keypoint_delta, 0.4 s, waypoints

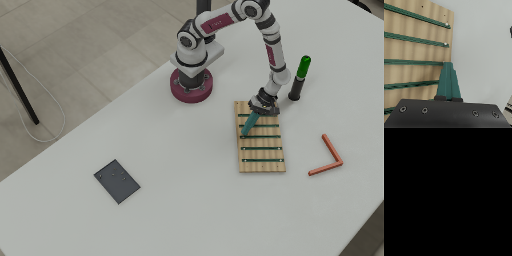R 197 1296 843, -42 83 -36, -90 -44 1, 0. Camera 1345, 0 83 55, 100 0 0

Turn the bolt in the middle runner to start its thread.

R463482462569532583566544573
